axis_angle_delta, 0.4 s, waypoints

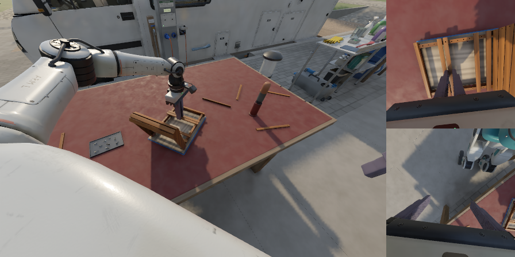R 372 -302 302, -1 0 -100, 0 100 0, 128. L 561 308 49, 0 0 -100, -100 1 0, 12. Base. Head 25 50. Camera 139 32 540, 58 27 -77, 42 -91 0

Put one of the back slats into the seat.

right position: 0.0 0.0 0.0
left position: 0.0 0.0 0.0; rotation: -0.33 -0.07 0.94 0.9; gripper: 2.7
base: 0.0 0.0 0.0
head: -0.1 0.0
